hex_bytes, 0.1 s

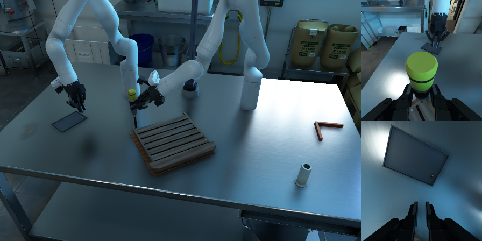R -487 817 1165, 17 99 -3, 26 -1 96, 15. L -198 725 1052, -81 58 8, 11 1 99, 31. Camera 914, 0 61 79, 100 0 0

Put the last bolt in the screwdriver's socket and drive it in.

84182E81B80A8688D7D30800800800800800800FED
